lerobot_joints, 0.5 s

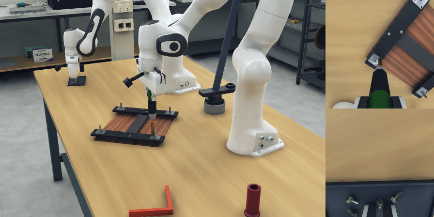R joints -53 36 15 122 -22 24 -183, 512 -689 16, 0 0 -100, -29 -96 0, 9. L joints 20 -19 10 161 5 37 26, 379 180 200, 1 0 -100, 0 -100 0, 30. Camera 908 1616 789, -34 -86 -39, -93 38 -1
{"right_j1.pos": -53.4, "right_j2.pos": 36.4, "right_j3.pos": 15.4, "right_j4.pos": 121.9, "right_j5.pos": -22.3, "right_j6.pos": 24.3, "right_j7.pos": -183.4, "right_grip.pos": 12, "left_j1.pos": 20.1, "left_j2.pos": -18.9, "left_j3.pos": 10.4, "left_j4.pos": 161.1, "left_j5.pos": 5.3, "left_j6.pos": 37.3, "left_j7.pos": 25.8, "left_grip.pos": 37}

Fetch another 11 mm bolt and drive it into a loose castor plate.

{"right_j1.pos": -53.4, "right_j2.pos": 36.6, "right_j3.pos": 15.3, "right_j4.pos": 121.8, "right_j5.pos": -22.4, "right_j6.pos": 24.2, "right_j7.pos": -183.4, "right_grip.pos": 8, "left_j1.pos": 20.1, "left_j2.pos": -18.6, "left_j3.pos": 10.4, "left_j4.pos": 161.6, "left_j5.pos": 5.4, "left_j6.pos": 36.1, "left_j7.pos": 25.7, "left_grip.pos": 0}
